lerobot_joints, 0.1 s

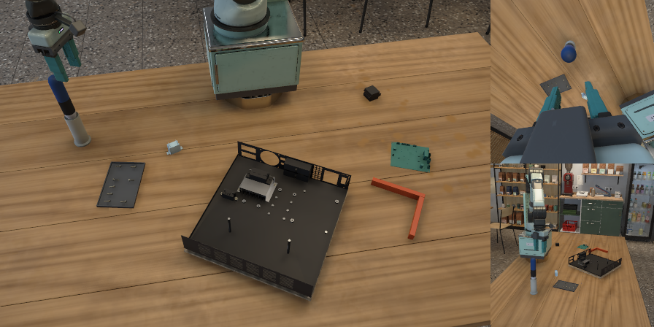R joints 69 28 0 104 0 48 45, 168 -470 272, 0 0 -100, -91 41 0, 49. Camera 1050 -164 892, -64 8 -76, 15 99 -2
{"j1.pos": 69.3, "j2.pos": 28.2, "j3.pos": 0.1, "j4.pos": 103.8, "j5.pos": 0.1, "j6.pos": 48.0, "j7.pos": 45.2, "grip.pos": 52}

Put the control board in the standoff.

{"j1.pos": 66.6, "j2.pos": 25.2, "j3.pos": 2.9, "j4.pos": 111.0, "j5.pos": -1.6, "j6.pos": 43.8, "j7.pos": 43.6, "grip.pos": 44}
